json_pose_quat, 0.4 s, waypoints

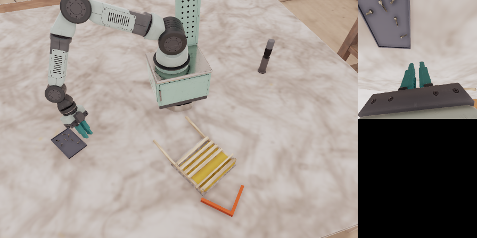R 151 -462 76, 36 26 -90, -69 72 -8, 14. Camera 901 -280 1010, -59 19 -78, 30 95 0
{"arm": {"position": [0.151, -0.462, 0.076], "rotation": [0.223, -0.372, 0.900, 0.050], "gripper": 0.014}}

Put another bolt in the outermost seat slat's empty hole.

{"arm": {"position": [0.116, -0.538, 0.054], "rotation": [0.245, -0.298, 0.919, 0.078]}}
